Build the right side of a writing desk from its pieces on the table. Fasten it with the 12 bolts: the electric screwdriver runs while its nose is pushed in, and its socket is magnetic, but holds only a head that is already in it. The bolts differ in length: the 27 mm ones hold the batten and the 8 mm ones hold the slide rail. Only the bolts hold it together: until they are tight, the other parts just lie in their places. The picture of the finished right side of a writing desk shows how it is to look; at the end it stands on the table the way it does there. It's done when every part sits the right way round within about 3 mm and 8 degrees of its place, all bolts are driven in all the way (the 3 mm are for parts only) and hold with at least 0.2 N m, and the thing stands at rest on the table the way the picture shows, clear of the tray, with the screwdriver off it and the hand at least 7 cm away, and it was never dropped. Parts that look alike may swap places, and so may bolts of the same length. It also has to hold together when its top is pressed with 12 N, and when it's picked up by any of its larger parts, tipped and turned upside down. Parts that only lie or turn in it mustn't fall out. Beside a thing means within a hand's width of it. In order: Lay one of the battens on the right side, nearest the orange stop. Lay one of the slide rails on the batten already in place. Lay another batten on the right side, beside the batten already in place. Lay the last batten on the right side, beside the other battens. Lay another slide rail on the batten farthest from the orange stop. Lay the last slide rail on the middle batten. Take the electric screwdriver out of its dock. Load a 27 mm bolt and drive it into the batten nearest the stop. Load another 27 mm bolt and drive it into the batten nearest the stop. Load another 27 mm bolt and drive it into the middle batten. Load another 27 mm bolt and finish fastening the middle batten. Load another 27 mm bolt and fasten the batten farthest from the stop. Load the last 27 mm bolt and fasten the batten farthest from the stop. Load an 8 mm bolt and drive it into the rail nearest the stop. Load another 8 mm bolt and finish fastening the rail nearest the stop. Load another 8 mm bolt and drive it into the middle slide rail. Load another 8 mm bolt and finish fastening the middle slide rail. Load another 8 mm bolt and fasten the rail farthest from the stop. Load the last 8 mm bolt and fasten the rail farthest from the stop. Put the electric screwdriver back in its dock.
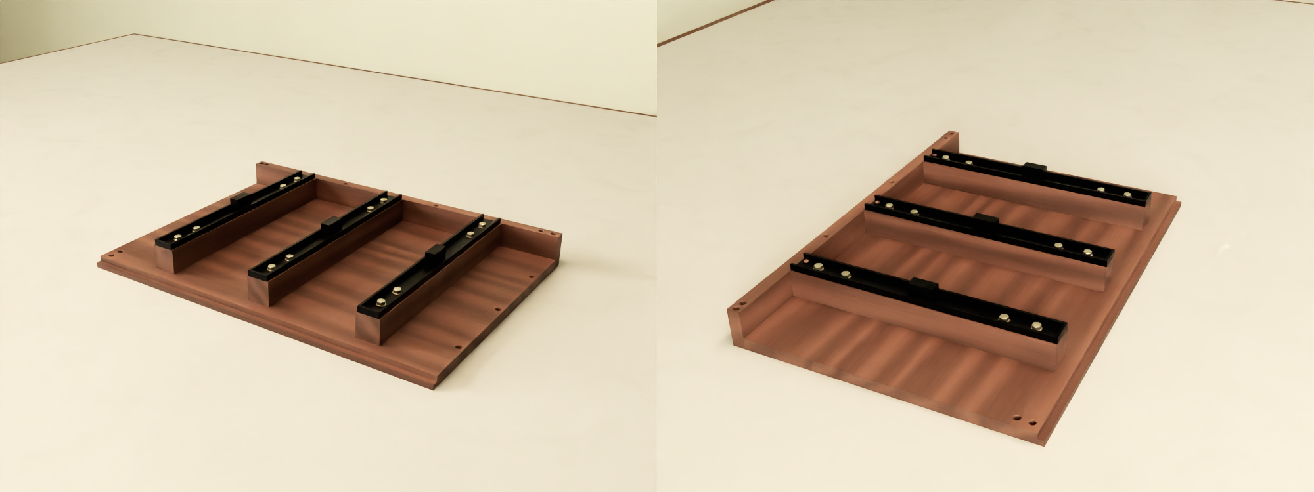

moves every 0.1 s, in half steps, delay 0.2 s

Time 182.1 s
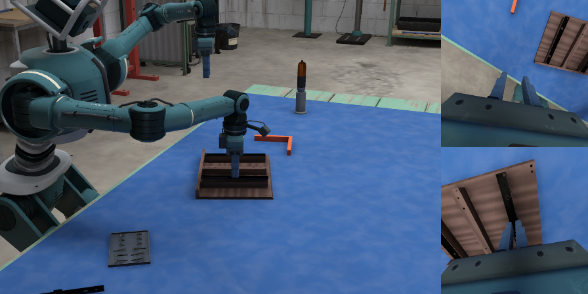C521 R510674640498600500497500400007e457614588 L489623730499600497495497400032e440584784

R500506500
hold
hold
hold
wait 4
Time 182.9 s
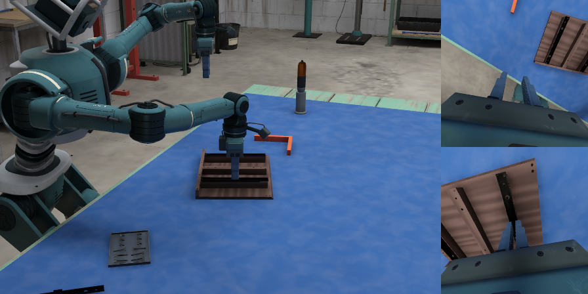C521 R510675640498600500497500400007e457614588 L489623730499600497495497400032e440584784

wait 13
R498504500
R498502500
R498500500
R500496500
hold
R498498500
R498502500
